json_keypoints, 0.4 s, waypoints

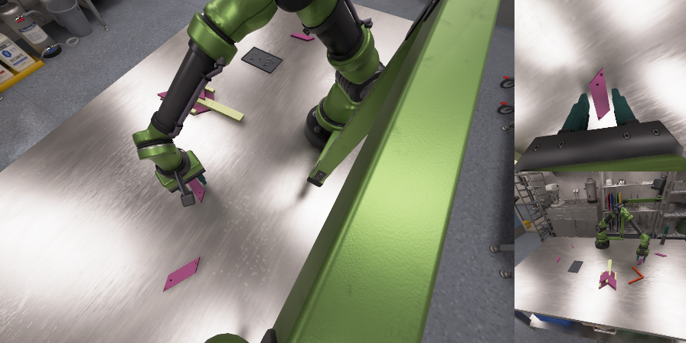R 258 394 782, 0 0 -100, 36 93 0, 42. Camera 11 450 1282, 21 -34 -92, -85 -52 0
{"arm": {"points": [257.6, 394.1, 901.8, 246.7, 364.9, 781.9, 268.6, 422.6, 781.8]}}

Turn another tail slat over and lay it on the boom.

{"arm": {"points": [257.4, 394.0, 894.1, 248.1, 368.6, 774.2, 267.2, 418.8, 774.1]}}
